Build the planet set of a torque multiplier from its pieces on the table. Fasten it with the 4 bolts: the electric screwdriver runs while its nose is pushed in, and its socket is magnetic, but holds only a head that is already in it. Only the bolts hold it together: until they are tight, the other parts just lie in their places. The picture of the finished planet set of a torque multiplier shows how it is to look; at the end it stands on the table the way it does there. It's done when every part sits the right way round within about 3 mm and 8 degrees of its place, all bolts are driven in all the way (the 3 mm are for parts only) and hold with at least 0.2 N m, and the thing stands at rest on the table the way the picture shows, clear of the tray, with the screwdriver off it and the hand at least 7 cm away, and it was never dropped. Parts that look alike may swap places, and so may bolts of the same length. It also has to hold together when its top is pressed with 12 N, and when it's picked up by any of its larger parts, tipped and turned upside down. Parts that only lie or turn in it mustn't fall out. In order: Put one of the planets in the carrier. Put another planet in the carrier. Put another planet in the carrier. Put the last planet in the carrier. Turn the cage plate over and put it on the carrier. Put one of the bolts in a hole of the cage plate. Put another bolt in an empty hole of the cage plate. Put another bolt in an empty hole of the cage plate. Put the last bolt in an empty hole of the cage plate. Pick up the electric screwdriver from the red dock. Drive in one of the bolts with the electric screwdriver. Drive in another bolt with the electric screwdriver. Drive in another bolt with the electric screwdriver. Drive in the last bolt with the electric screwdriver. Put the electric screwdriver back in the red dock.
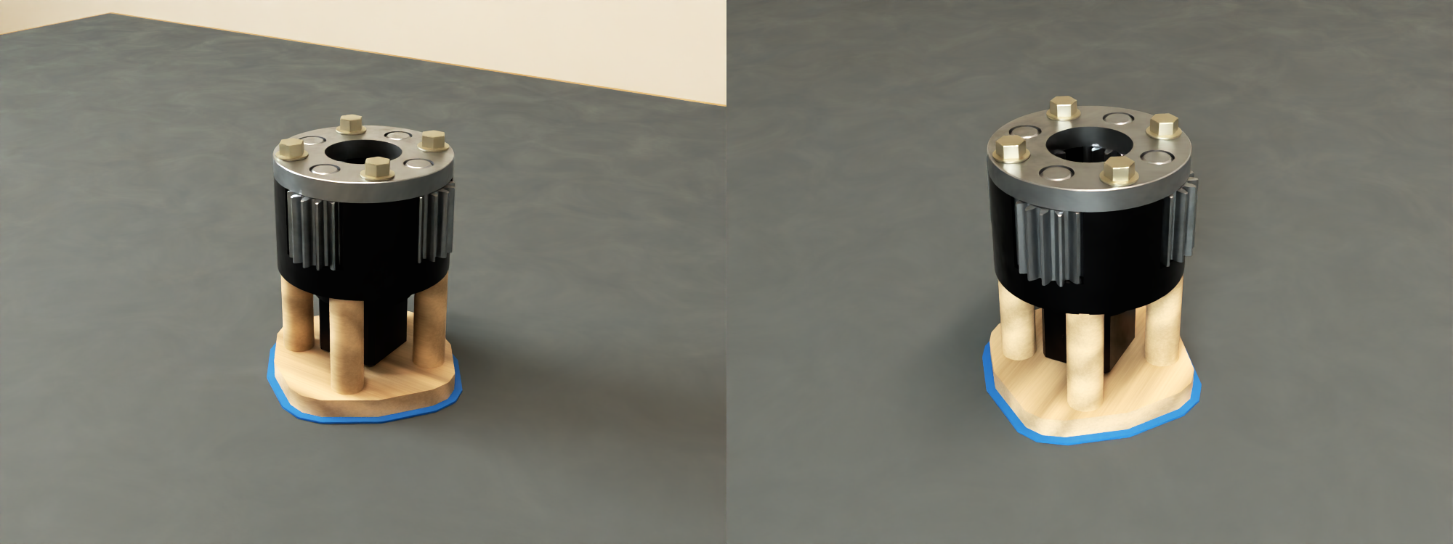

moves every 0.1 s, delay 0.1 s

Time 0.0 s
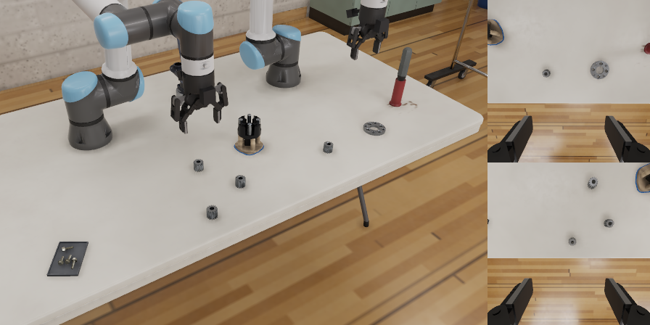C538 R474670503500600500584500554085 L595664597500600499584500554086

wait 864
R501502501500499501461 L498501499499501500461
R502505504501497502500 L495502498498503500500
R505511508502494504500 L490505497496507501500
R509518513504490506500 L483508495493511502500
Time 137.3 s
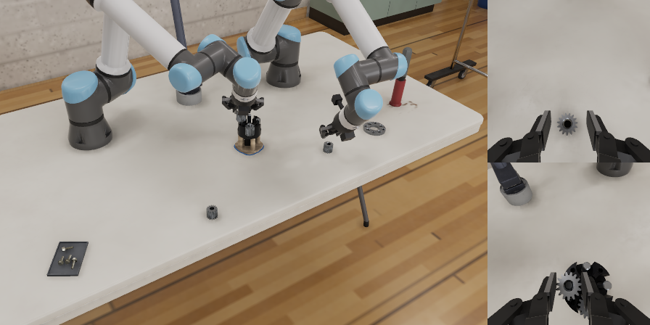C538 R499711589494579561600505504031 L574729585480577561595500531046

R499506500
R500506499
R500506499
R500505500
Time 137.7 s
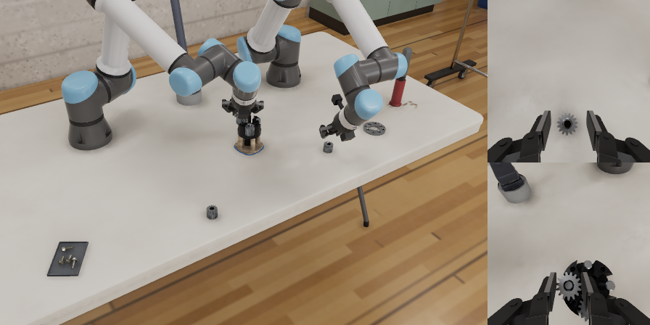C538 R499714589494579561600505504031 L574729585480577561595500531046

R500505500
R500506500
R500507499
R500507499
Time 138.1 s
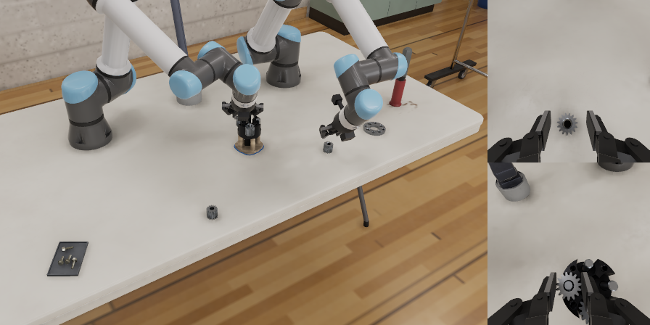C538 R499716589494579561600504504031 L574729585480577561595500531046

R500507499
R500506499
R500507499
R500507499
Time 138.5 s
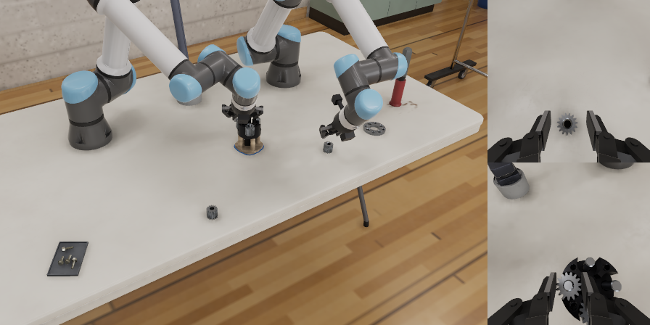C538 R499719589494579561600504504031 L574729585480577561595500531046

R500505499
R500503499
hold
R500500500500500500500
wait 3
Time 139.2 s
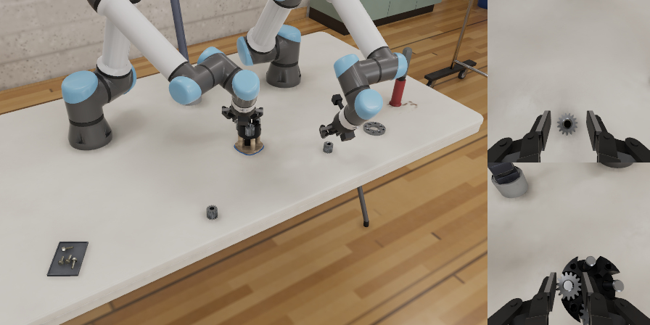C538 R499719589495579561600504503031 L574729585480577561595500531046

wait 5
R500500500499499500515
R500500499499499501507
hold
hold
hold
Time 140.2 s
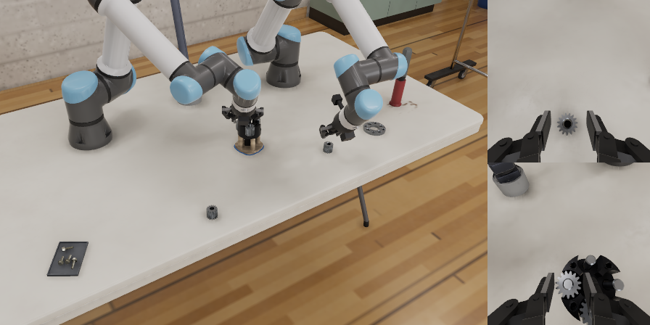C538 R499719589494579560600505504038 L574729585480577561595500531046

hold
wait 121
R500498500 L500502500
R500495500 L500507500
R500490500 L500513500
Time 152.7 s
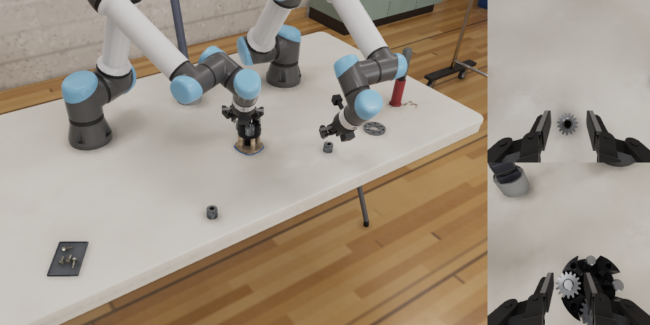C538 R499718589494579560600505504039 L574731585481577561595500531046

R500485501 L499519500
R500481499499498497500 L499520500
R501478495496493493500 L499516500
R501480491494488489507 L500508500
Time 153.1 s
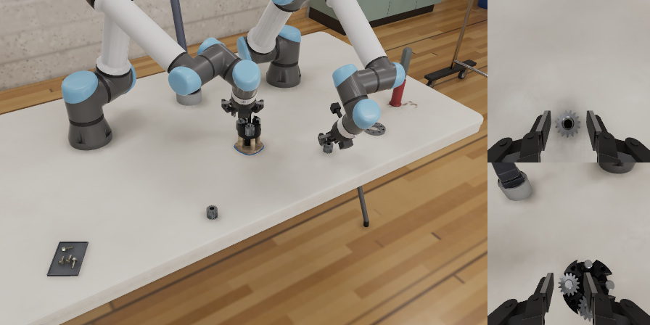C538 R499711588495581558600500509039 L574738585480577561595500531046

R501486489492483485500
R501492487491481482500 L500500500500500500474
R501494487490481481500 L500500500
R501494487489481481500
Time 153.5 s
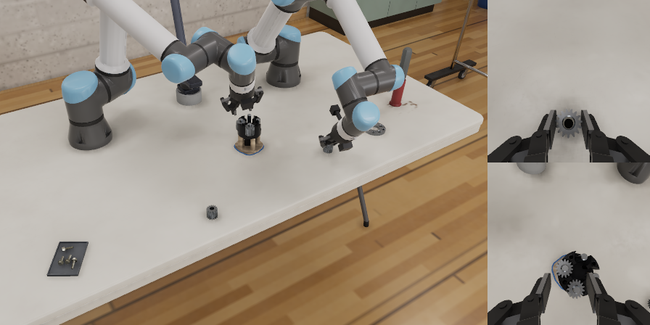C538 R500706583503588547591478536046 L574739585480577561595500531032

R501494487489481481500
R501494486490481482500
R501494486490481482500
R501494487490481482500
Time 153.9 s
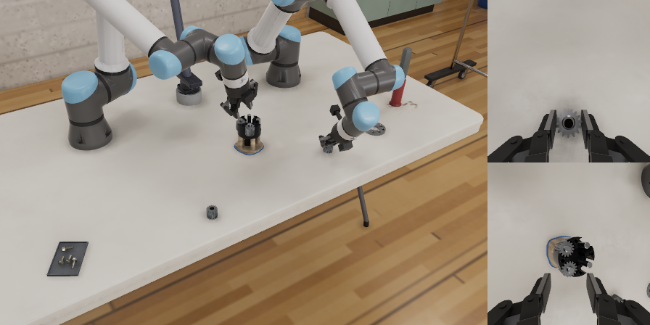C538 R500703577517591537566462564046 L574739585480577561595500531032

R501495488490481482500
R502494487490481481500
R502494487490481481500
R501494487490482481500
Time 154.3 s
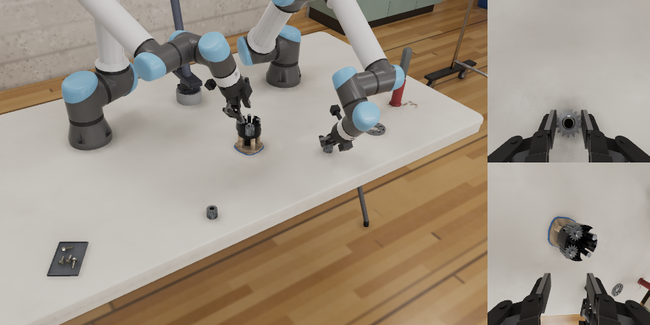C538 R501701571533589531532458585046 L574739585480577561595500531032

R501494488490482481500
R502493487490481481500
R502494488490481482500
R502494488490481481500
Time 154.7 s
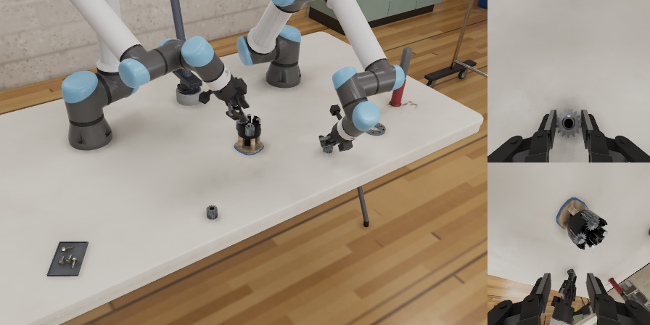C538 R502698566549582531495468594046 L574739585480577561595500531032

R502493488490481481500
R502493488491481482500
R503494489491481482500
R507495493491483483500
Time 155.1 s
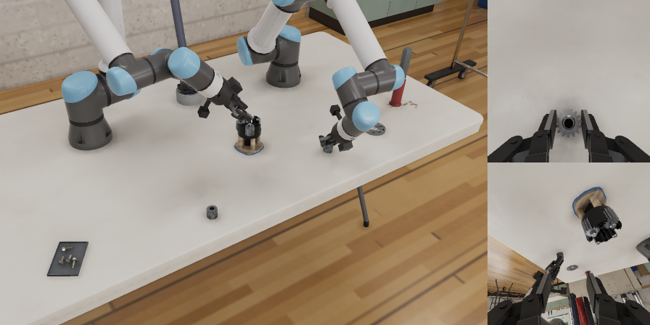C538 R503695561561571536461487591046 L574739585480577561595500531032

R512496498493486486500
R514496502495490490500
R512498504
R508500504500499499500
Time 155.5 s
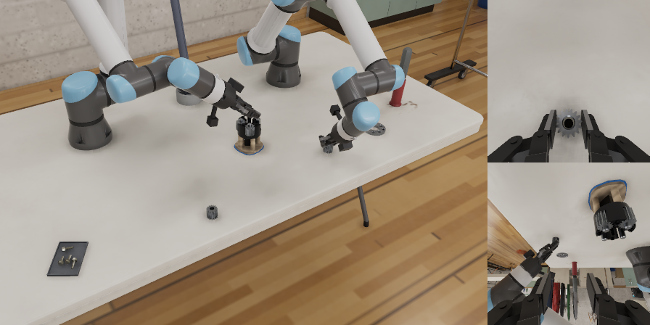C538 R509693561565564541446501584046 L574739585480577561595500531032

hold
hold
R500500500
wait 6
L500498501
L500492501
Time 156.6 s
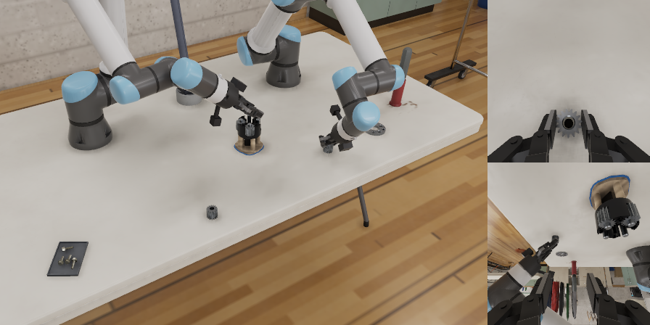C538 R509693562565564541446500584046 L574739585480577561595500531032

L499484500498501500500
L495476498494504502500
L489472497488508505500
L484475497482511507500
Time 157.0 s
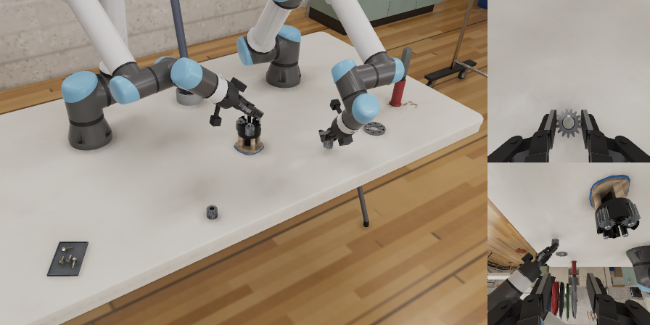C538 R509693562565564541446500584046 L572731584481580557596504526032

L480479496479513508500
L479481496477514509500
L480481495477515509500
L480481496477515509500
